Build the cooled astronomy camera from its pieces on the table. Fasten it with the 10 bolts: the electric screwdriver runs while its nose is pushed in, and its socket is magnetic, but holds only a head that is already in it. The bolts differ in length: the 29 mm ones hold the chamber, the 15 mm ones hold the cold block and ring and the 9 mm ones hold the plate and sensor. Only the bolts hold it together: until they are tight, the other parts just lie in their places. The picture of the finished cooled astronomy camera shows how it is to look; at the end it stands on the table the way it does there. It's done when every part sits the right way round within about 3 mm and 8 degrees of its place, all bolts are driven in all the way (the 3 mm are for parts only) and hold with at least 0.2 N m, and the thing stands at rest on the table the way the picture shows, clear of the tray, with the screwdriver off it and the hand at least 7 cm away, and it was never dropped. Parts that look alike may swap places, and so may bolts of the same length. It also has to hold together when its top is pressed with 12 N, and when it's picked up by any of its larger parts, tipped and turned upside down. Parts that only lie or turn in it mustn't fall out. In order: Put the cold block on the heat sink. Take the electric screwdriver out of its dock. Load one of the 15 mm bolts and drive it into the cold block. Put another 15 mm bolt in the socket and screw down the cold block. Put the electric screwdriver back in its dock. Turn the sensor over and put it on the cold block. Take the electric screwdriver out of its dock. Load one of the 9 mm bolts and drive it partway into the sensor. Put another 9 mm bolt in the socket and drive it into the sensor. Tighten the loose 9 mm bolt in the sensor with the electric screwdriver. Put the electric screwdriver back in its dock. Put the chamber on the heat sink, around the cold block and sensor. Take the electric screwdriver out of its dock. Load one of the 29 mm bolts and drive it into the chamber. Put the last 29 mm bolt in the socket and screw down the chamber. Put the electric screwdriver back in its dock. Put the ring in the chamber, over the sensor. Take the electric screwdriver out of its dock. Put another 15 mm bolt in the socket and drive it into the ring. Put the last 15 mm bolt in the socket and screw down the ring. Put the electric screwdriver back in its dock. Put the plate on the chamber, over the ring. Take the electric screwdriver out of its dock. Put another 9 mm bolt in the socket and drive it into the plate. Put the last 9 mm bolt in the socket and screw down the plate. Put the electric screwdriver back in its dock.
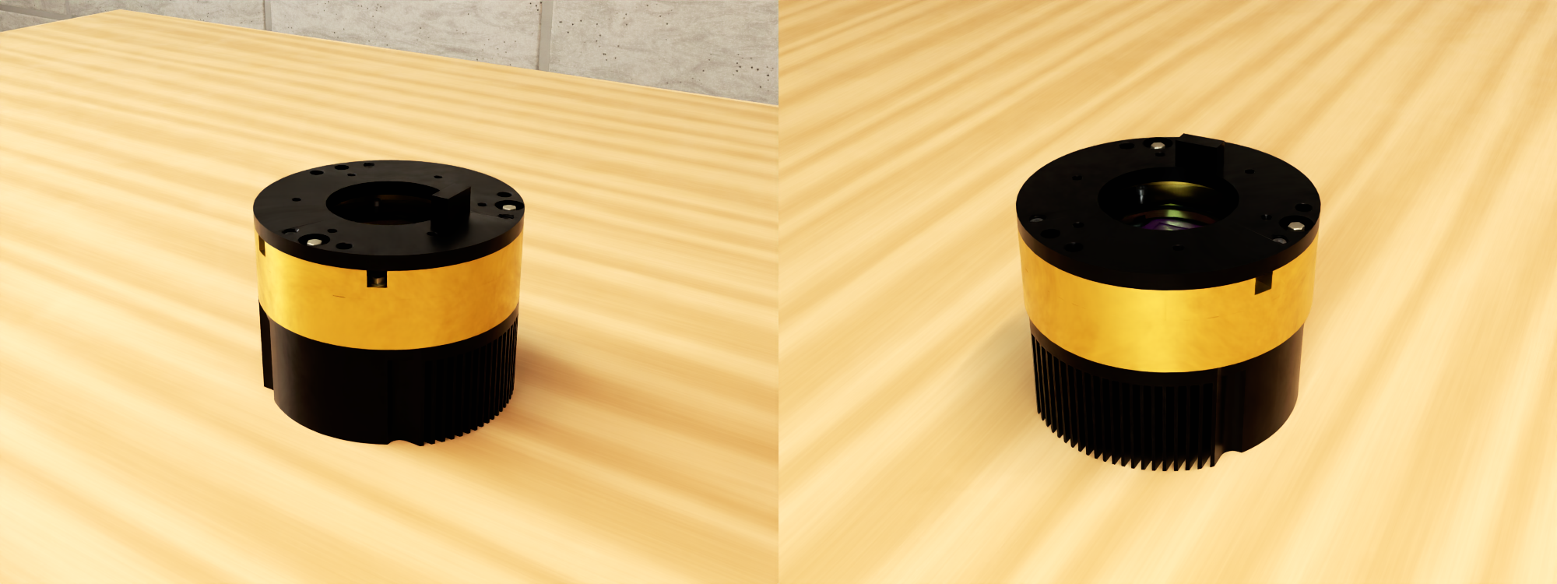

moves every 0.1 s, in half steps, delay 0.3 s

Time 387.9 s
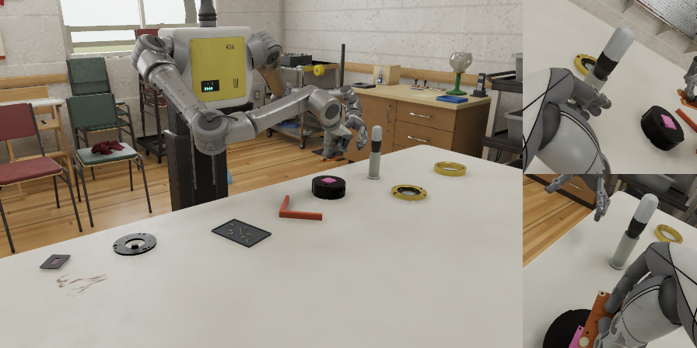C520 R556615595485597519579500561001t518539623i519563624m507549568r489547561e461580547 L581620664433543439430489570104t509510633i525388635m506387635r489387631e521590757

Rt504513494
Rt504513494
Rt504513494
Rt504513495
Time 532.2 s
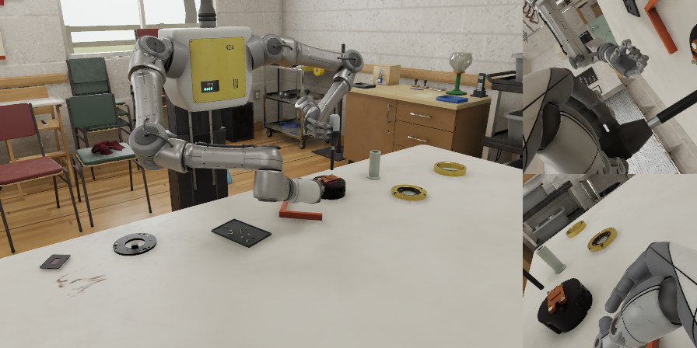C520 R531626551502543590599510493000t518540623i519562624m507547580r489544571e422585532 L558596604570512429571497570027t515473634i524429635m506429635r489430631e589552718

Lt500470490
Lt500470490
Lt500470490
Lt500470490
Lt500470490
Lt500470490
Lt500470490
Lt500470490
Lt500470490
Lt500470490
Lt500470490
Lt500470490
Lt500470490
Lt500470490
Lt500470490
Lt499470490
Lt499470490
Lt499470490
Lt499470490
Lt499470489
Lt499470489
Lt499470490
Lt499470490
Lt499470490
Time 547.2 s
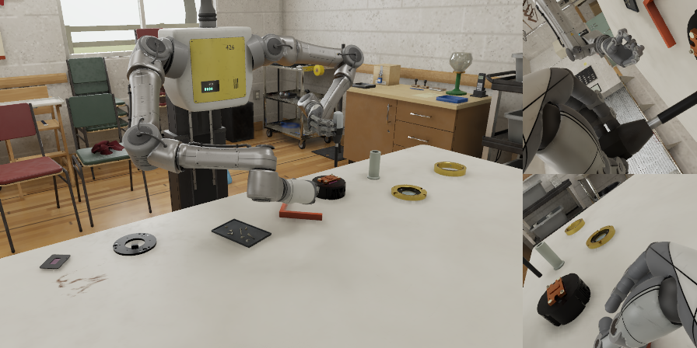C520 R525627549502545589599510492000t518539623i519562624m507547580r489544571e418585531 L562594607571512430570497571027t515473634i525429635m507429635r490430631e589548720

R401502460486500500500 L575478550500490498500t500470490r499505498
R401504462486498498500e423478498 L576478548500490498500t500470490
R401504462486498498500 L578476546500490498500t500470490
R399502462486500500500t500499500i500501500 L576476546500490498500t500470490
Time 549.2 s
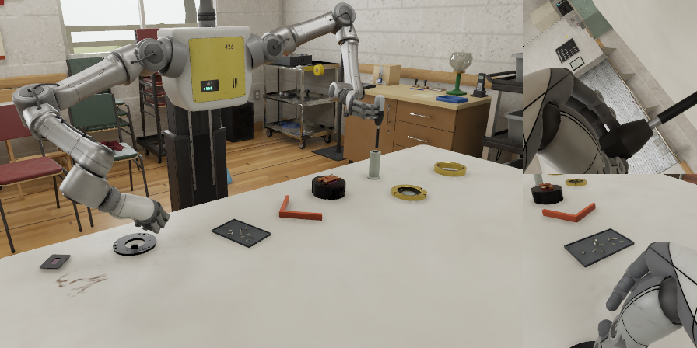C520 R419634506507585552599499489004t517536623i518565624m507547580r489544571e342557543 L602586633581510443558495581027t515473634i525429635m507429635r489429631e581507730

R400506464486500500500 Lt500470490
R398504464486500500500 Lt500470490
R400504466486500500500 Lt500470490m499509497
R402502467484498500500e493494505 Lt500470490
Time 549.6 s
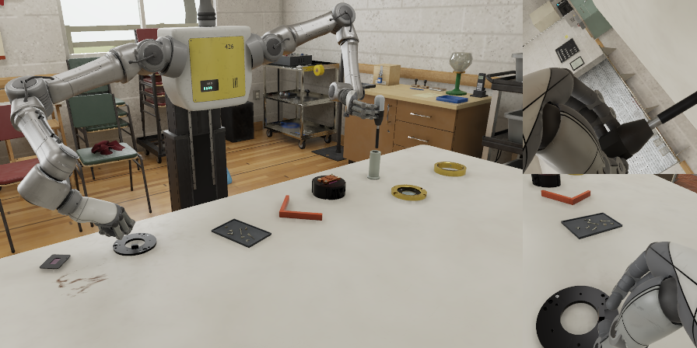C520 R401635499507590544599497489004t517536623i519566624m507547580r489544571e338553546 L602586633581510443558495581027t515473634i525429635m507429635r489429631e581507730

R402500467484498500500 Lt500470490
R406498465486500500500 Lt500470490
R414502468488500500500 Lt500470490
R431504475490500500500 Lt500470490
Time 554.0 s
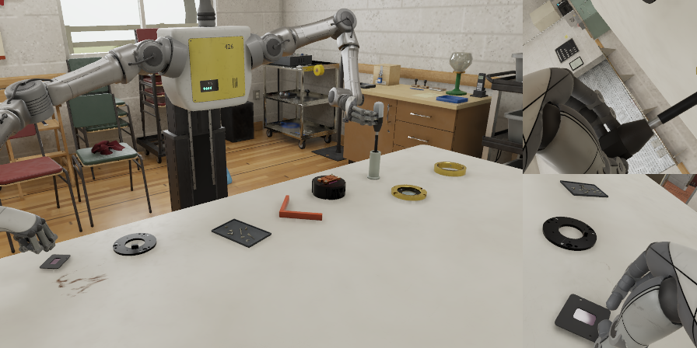C520 R360637483509597524599493490005t517536623i519566624m507547580r489544571e337555548 L602595633581511443558496581027t515473634i525429635m507429635r490429631e583516730

Re501496496 L499546504t500470490
L500534502t500470490
L500524502500500502500t500470490
R498494500 L500508500t500470490
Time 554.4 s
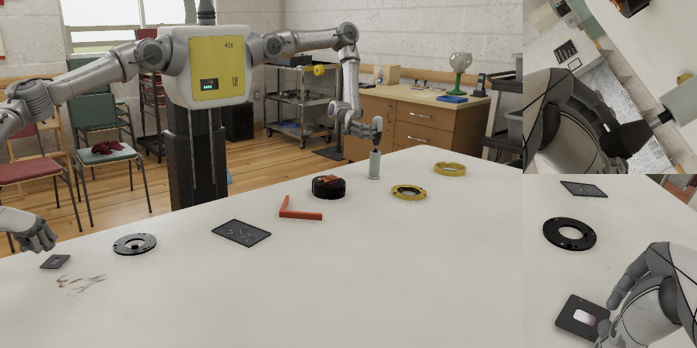C520 R360637483509597524599493490005t517536623i519566624m507547580r489544571e338554547 L602608633581511443558496581027t515473634i525429635m507429635r490429631e586527729

L498508502t500470490
R500498502 L498506502t500470490
Lt500470490r499504499
Lt500470490
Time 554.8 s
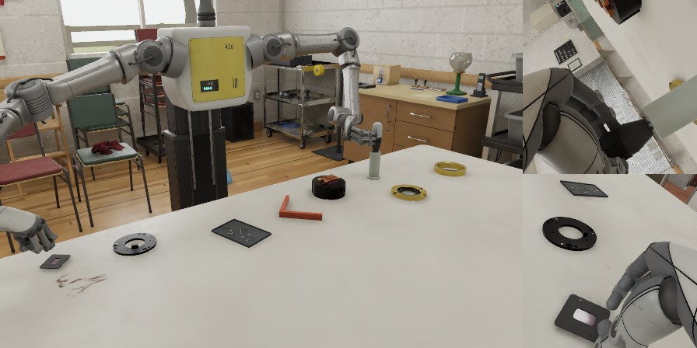C520 R360637483509597524599493490005t517536623i519566624m507547580r489544571e337555547 L602612633581511442558496581027t515473634i525429635m507429635r490429631e586531728

Lt500470490
Lt500470490
Lt500470490
Lt500470490
L500500502t500470490
L502504502t500470490
L502508502t500470490
L500510502t500474492i498513496m499507497
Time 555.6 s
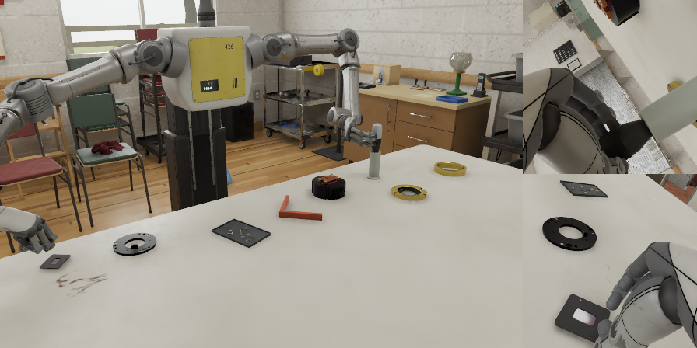C520 R360637483509597524599493490005t517536623i519566624m507547580r489544571e337555547 L602612633581512443558496581027t515473634i525429635m507429635r489429631e586532728

L500508502t500489498i499506499m500503499r500502500
L502504502t500501500i501500500m501500500r500499500
Li501500500m501500500
Lt500501500i500499500m500499500r500499500
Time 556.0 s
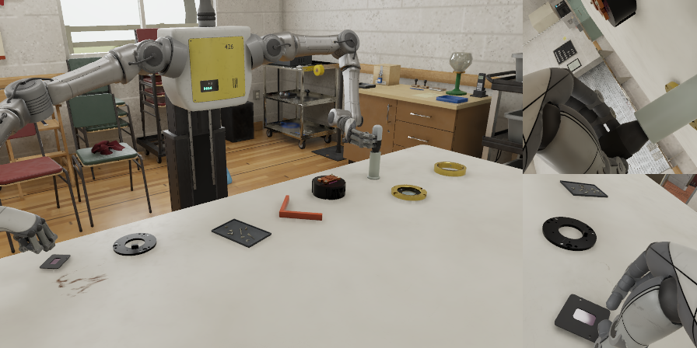C520 R360637483509597524599493490005t517536623i519566624m507547580r489544571e337555547 L602614633581511442558496581027t515472634i524429635m506429635r489429631e586534728

Lr500499500
Lt500502500i500498500m500498500r500497500
Lt499505500i500494500m500494500r500493500
Lt499507500i500490500m500490500r500490500
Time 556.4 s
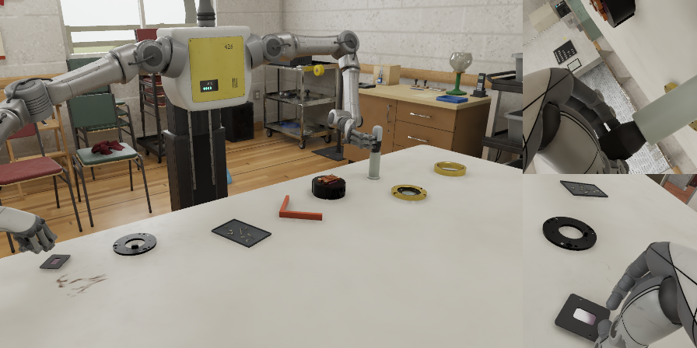C520 R360637483509597524599493490005t517536623i519566624m507547580r489544571e337555547 L602615633581511442558496581032t514475634i525427636m507427635r489428632e586534728

Lt499508500i500489500m500489500r500489500
Li500493500
hold
hold
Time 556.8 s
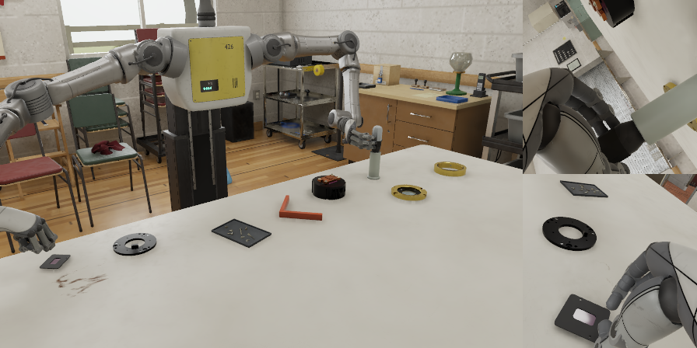C520 R360637483509597524599493490005t517536623i519566624m507547580r489544571e337555547 L602615633581511443558496581045t514480634i525419636m507420635r489420632e586534728

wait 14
Lt500501500i500499500m500499500r500498500
L495500505t500502500i500498500m500498500r500497500
L489500508t500501500i500499500m500499500r500499500
L481498515t500503500i500497500m500497500r500497500
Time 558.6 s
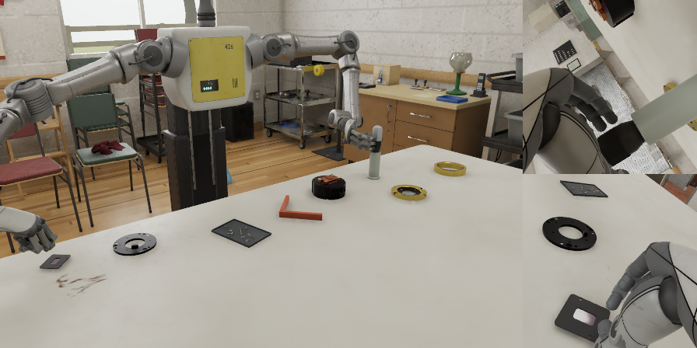C520 R360637483509597524599493490005t517536623i519566624m507547580r489544571e337555547 L602615633581511443558496581054t513484634i525414636m507414635r489414632e586534728

L475498520t500501500i500499500m500499500r500499500
L466500523t500502500i500498500m500498500r500498500
L462500526
L466500525
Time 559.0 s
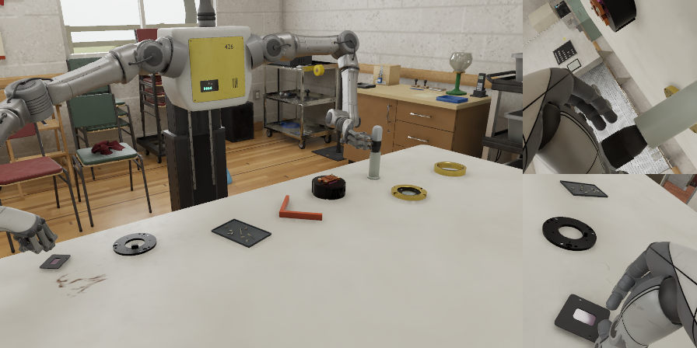C520 R360637483509597524599493490005t517536623i519566624m507547580r489544571e337555547 L599615635581512443558496581058t513486634i525412636m507412635r488411632e586534729

L472498522t500501500
L479498517
L486498512
L493500507
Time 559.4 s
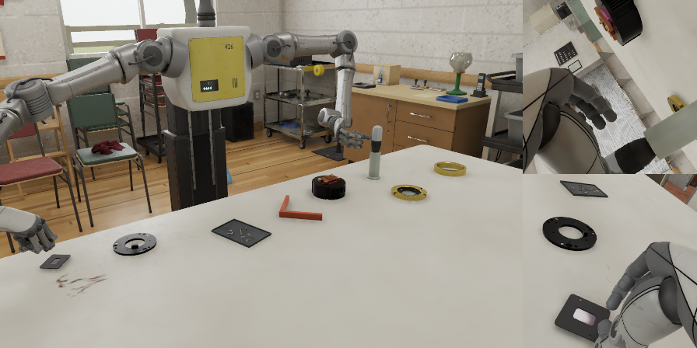C520 R360637483509597524599493490005t517536623i519566624m507547580r489544571e337555547 L591615640581512443558496581060t512487634i525411636m507411635r488410632e585533731

hold
hold
hold
hold
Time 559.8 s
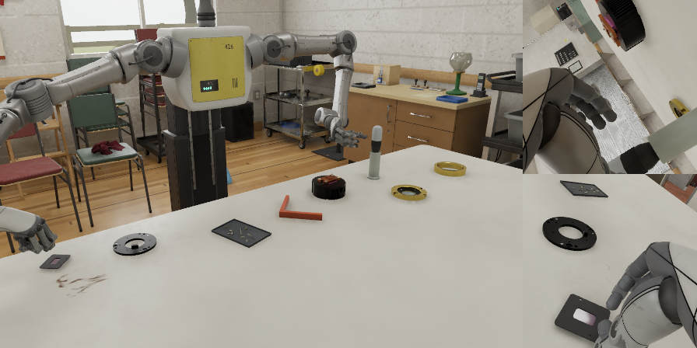C520 R360637483509597524599493490005t517536623i519566624m507547580r489544571e337555547 L589615642581511443558496581061t512488634i525411636m507411635r488410632e584533731

hold
Li500499500
Lt499505501i500494501m500496501r500505499
Lt498512501i500489501m500489501r499522490
Lt497517500i501482500m500482500r500543467
Lt497517498i501483498m500481499r500539449
Lr502522456
Lr501505475
Lr501501492
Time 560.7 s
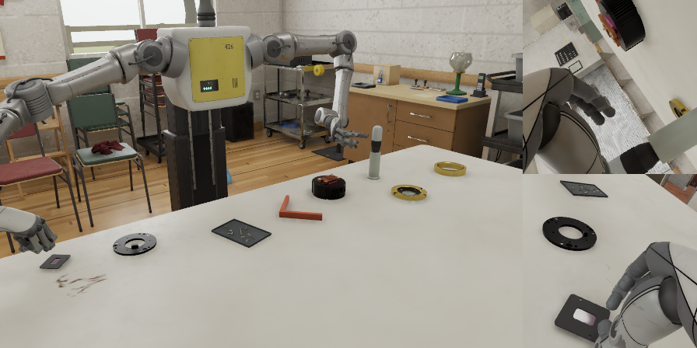C520 R360637483509597524599493490005t517536623i519566624m507547580r489544571e337555547 L589615642581511443558496581090t510502635i525395637m507397636r487445611e584533731

Lr500500494
hold
hold
hold
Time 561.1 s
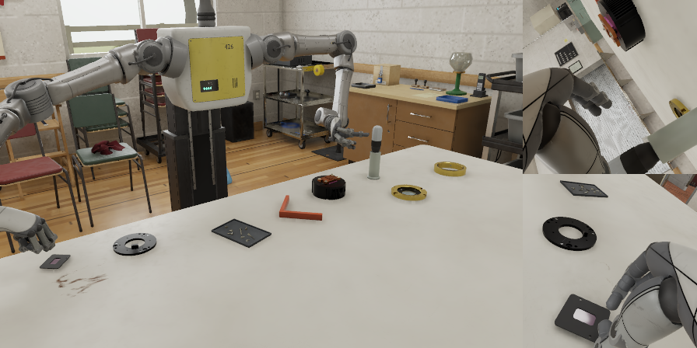C520 R360637483509597524599493490005t517536623i519566624m507547580r489544571e337555547 L589615642581511443558496581104t509510633i526388635m507388635r489457575e584533731

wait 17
L498498500t501495501i500505501m500503500
L489494492496500501500t500496501i500503501m500501500
L478488482489500504500t500490502i499506501m500504500r500500499
L462482468482500509500t500480503i499510502m500509501r500500497e506530489
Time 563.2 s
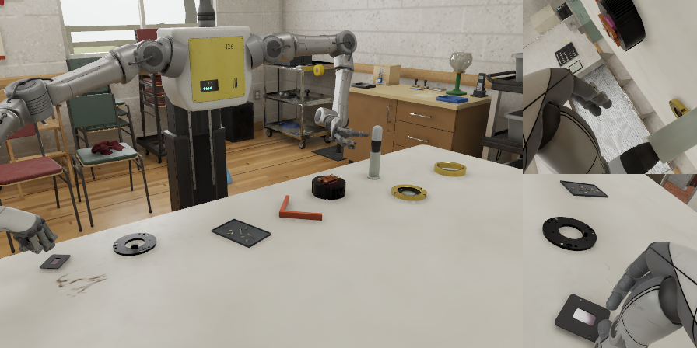C520 R360637483509597524599493490005t517536623i519566624m507547580r489544571e337555547 L589615641581511443558496581104t509509633i526389635m507388635r489457571e584533731

L448476454478500513500t500479502i499510502m500510501r500500497
L434470441473500516500t500473499i499513501m500514500r500500497
L427468438471502518500t499484498i500508500m500508499r500500497
L429466438469502517500t499484497i500510499m500510499r500500497
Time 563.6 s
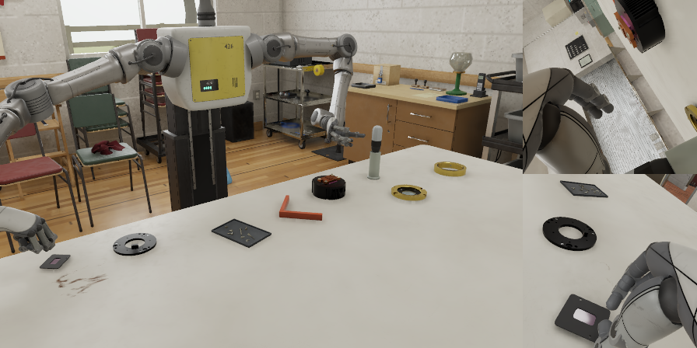C520 R360637483509597524599493490005t517536623i519566624m507547580r489544571e337555547 L584612636581510442558506581083t511495636i525398637m507395636r489457569e585537731

L433466439469502517500t498489497i500508499m500508499
L433466437471504520500t498499499i500504499m500505500r500500501
L431466435471504520500t497511500i501500499m500502500r500500504e493594454
L431464433471504520500t497518501i501497499r500500506
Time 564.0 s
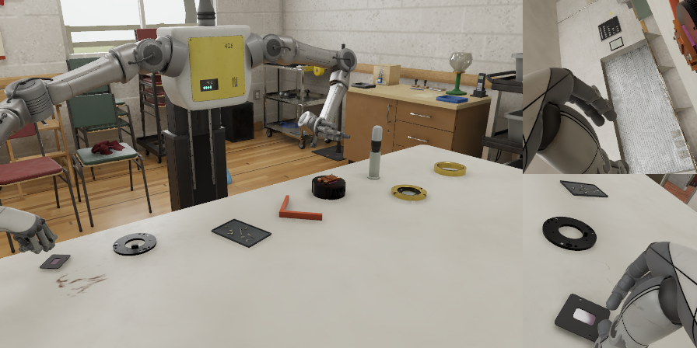C520 R360637483509597524599493490005t517536623i519566624m507547580r489544571e338555547 L567604621579508439555534576044t515471634i525412637m507409635r489457565e584556726

L431464433471504518500t498510500i501502499m500504500
L427466434471504518500t499504500i500502500m500503501
L427470436473506520500t501497500m500501500e465596426
L427468438475506520500i500504500m500503500
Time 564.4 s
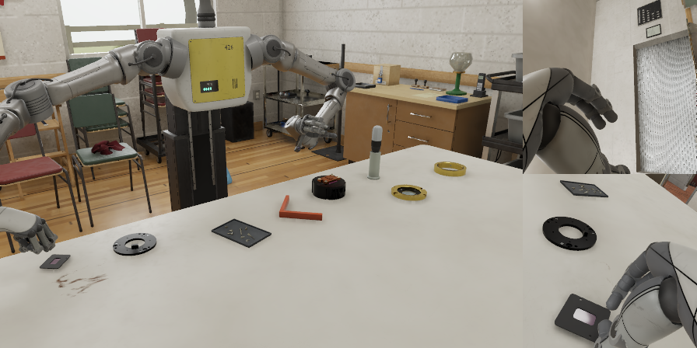C520 R360637483509597524599493490005t517536623i519566624m507547580r489544571e337555548 L554598608577506437551554567055t513483634i525412636m507411635r489457570e582572719

L427466438475508520500t501495500i500505500m500505500
L429466438474508522500t501496500i500505500e451576413
L433466439474508522500t501496500i500505500m500505500
L431468439475508520500t501496500i500505500m500505500
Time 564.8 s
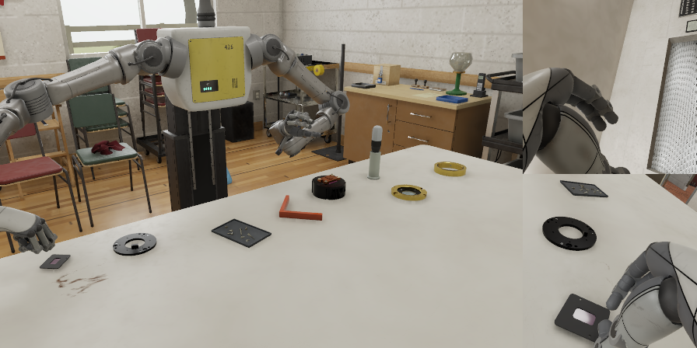C520 R360637483509597524599493490005t517536623i519566624m507547580r489544571e337555548 L536590592574504433542575551048t513481634i526417635m507416635r489457571e571598700

L431468439477508521500t501496500i500505500m500505500e440552404
L429466434476510523500t501496500i500505500m500505500
L429464434476510523500t501496500i500505500m500505500
L429464434479510521500t501496500i500504500m500505500
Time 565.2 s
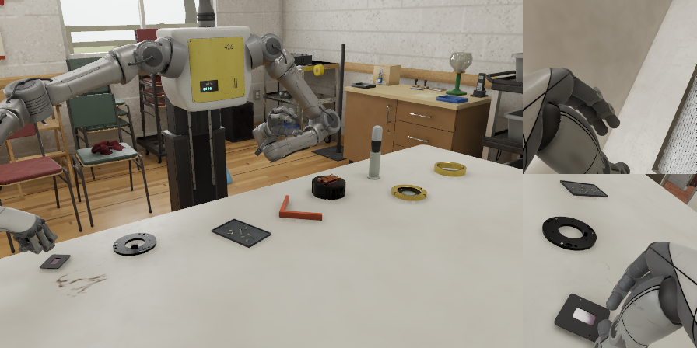C520 R360637483509597524599493490005t517536623i519566624m507547580r489544571e337555548 L523584579570503429533587536039t514477634i526422635m507422635r489457571e562609685

L431466435481510521500t500496499m500502499e434516403
L433464435480512523500t501488497i499506498m500505498r500500497
L435466439481512521500t501483496i499509498m500508498
L440470446483512520500t501488497i499507498m500506498r500500497
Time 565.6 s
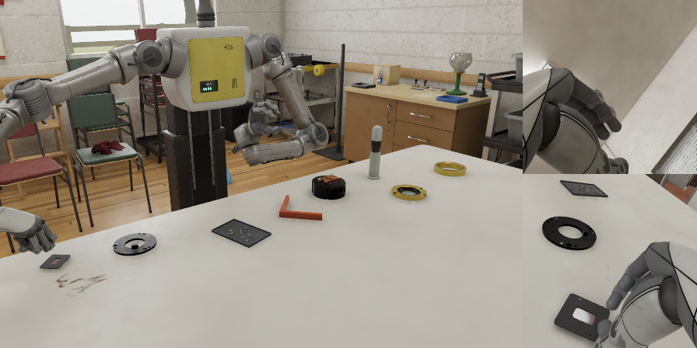C520 R360637483509597524599493490005t517536623i519566624m507547580r489544571e337554548 L507577564565502424519596519028t515472634i526428636m507428635r489457571e547617665

L446474455485510518500t499508502i501496501m500497501r500500499
L462480468490508513500i501493502m500494502r500500503
L477486480493506507500
hold
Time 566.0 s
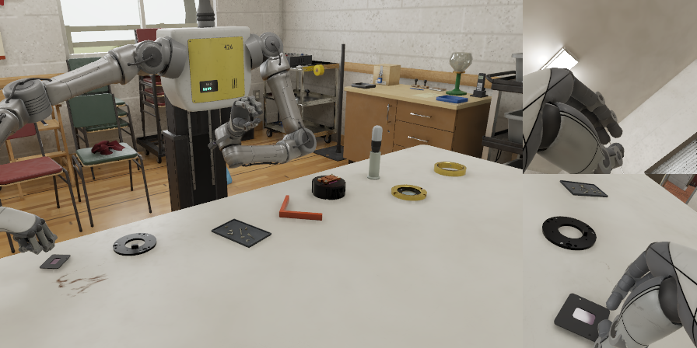C520 R360637483509597524599493490005t517536623i519566624m507547580r489544571e337554548 L494570551559501419505600504006t518457631i524436633m507434633r489457568e533618646

L498498502
hold
hold
hold
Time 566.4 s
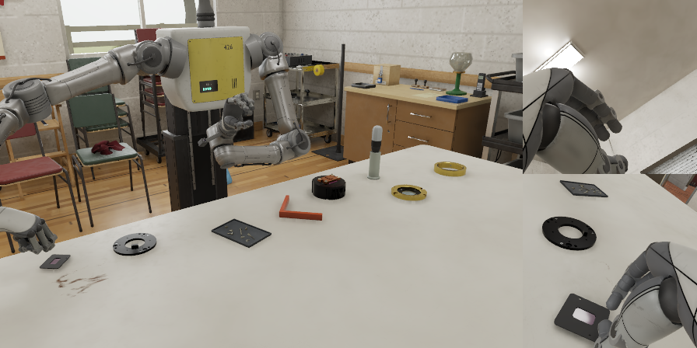C520 R360637483509597524599493490005t517536623i519566624m507547580r489544571e337554548 L489568547557500418500600500026t515470634i526429636m507428635r489457571e527617640

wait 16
R501502506
R502510512
R501520518
R502530525500498500500
R503534523
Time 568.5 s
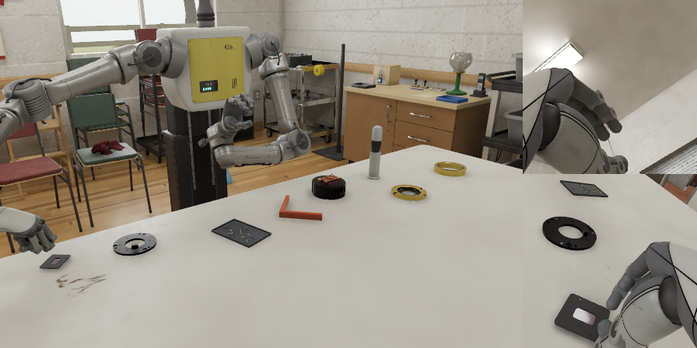C520 R360637483509597524599493490005t517536623i519566624m507547580r489544571e337554548 L489568547557500418500600500026t515470634i526429636m507428635r489457571e527617640

R502532516
R500522510
R499512506
R499506504
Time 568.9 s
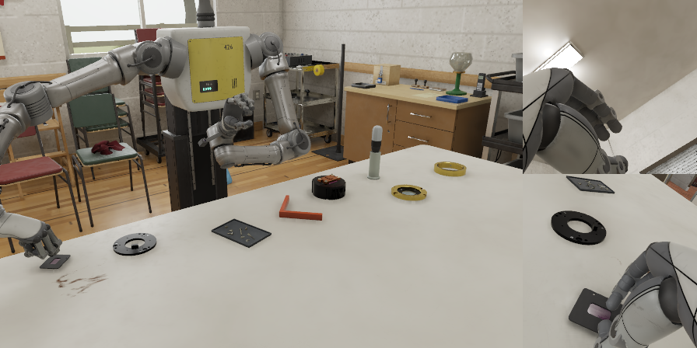C520 R360645487509597524599493491005t517536623i519566624m507547580r489544571e336558550 L489568547557500418500600500026t515470634i526429636m507428635r489457571e527617640

hold
hold
hold
hold
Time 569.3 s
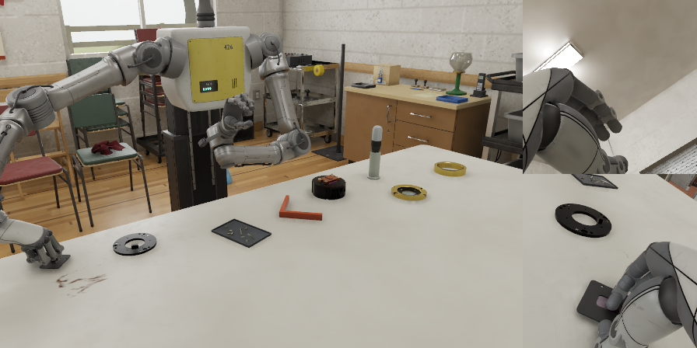C520 R360648488509597524599493491004t517536623i519566624m507547580r489544571e337560550 L489568547557500418500600500026t515470634i526429636m507428635r489457571e527617640

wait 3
R502498502
hold
R502500502
hold
R499500504t501502500i500499501
Rt501505500i500496501
hold
Rt500500499i500495500
Rt500503499i500498499
Rt501505498i501496498m500500499r500500499
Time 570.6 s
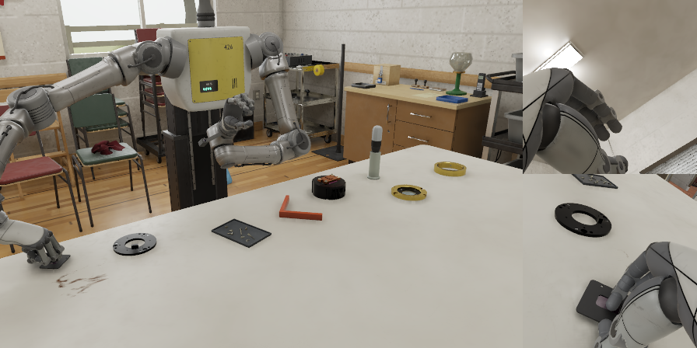C520 R360648487509597524599493491002t517537623i519564624m507547580r489544571e337560550 L489568547557500418500600500026t515470634i526429636m507428635r489457571e527617640

R499500504t501508498i501495497m500500496r500500497
Rt501507498i501495498
Rt501507498i501494497m500500497r500500497
Rt501507498i501493497m500500497r500500497
Rt501508498i501492497m500500497r500500497
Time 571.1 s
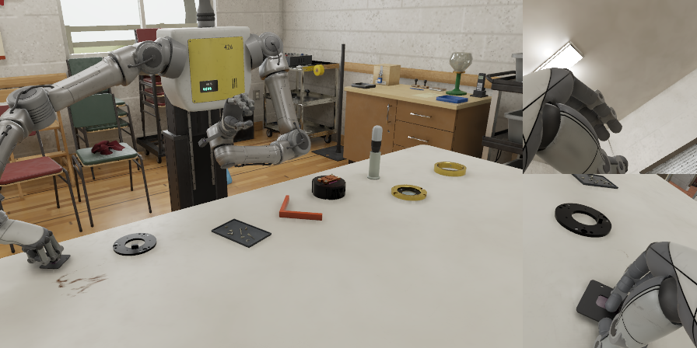C520 R360648487509597524599493491001t518538622i519564624m507547578r489544569e337560550 L489568547557500418500600500026t515470634i526429636m507428635r489457571e527617640

Rt501508498m500500497r500500497
Rt501508498m500500497r500501497
Rm500500497r500501497
Rm500500497r500501497
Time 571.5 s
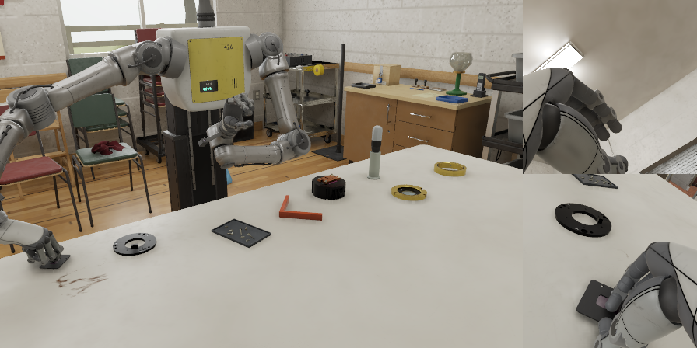C520 R360648487509597524599493491001t518538623i519564624m507547574r489544565e337560550 L489568547557500418500600500026t515470634i526429636m507428635r489457571e527617640

Rm500500497r500501498
Rt500508497m500501498r500501498
Rt500508497m500501498r500501499
Rt500508497m500501499r500501499
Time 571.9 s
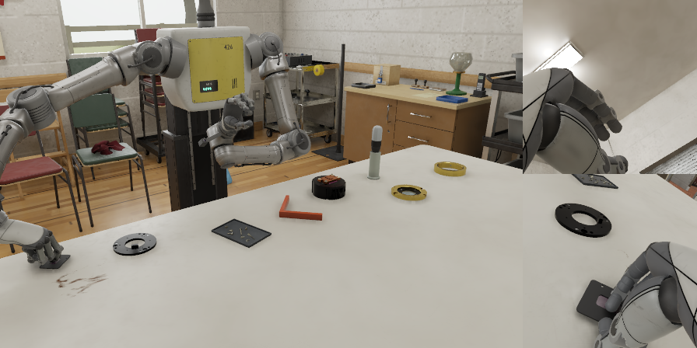C520 R360648487509597524599493491001t518538623i519564624m507547569r489545561e337560550 L489568547557500418500600500026t515470634i526429636m507428635r489457571e527617640

Rt500508497m500501499e509584536
Rt500508497
R493500505t501507497
Rt500507497
Rt500508497
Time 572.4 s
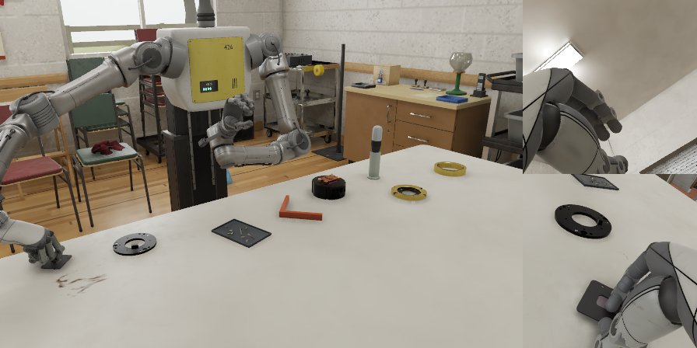C520 R361648487509597524599493491002t518538623i519564624m507549568r489546560e337569554 L489568547557500418500600500026t515470634i526429636m507428635r489457571e527618640

Rt500508497
Rt500508498
Rt500508497
Rt500507497
Rt500507497
Rt500507497
Rt500507497
Rt500507497
Rt500508497
Rt500508498
Rt500508498
Rt500507498
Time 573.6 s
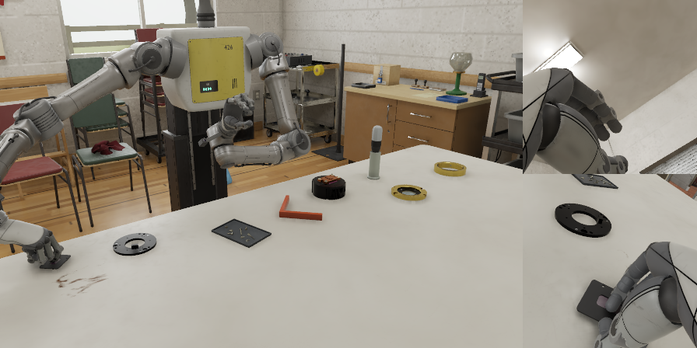C520 R360648487509597524599493491002t518538623i519564624m507549568r489546560e337570555 L489568547557500418500600500026t515470634i526429636m507428635r489457571e527618640

Rt500507497
Rt500507497i502492496
Rt500507498
Rt500507498
Rt500507498
Rt500507497
R501498504t500507497 L510498498
R501496504t500507498 L522498489
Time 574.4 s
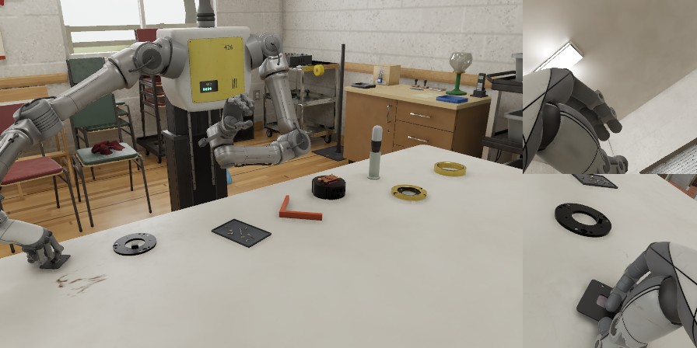C520 R360648487509597524599493491002t518538623i519564624m507549568r489546560e337570555 L489568547557500418500600500026t515470634i526429636m507428635r489457571e527618640

R501492504t500507498 L534498479e522486489
R501488504t500507498 L542498474
R502480502t500507497 L542498476
R503472505t500507497 L533500481
